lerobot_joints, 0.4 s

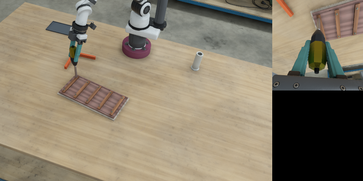R joints 30 18 115 -9 33 -8, 365 -211 924, 27 -16 -95, 50 87 0, 33. Camera 1196 291 1781, -65 -14 -75, -31 95 9
{"j1.pos": 30.0, "j2.pos": 18.1, "j3.pos": 115.2, "j4.pos": -8.5, "j5.pos": 32.9, "j6.pos": -8.2, "grip.pos": 42}

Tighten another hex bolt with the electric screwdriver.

{"j1.pos": 30.1, "j2.pos": 18.4, "j3.pos": 115.6, "j4.pos": -8.2, "j5.pos": 31.8, "j6.pos": -7.9, "grip.pos": 29}
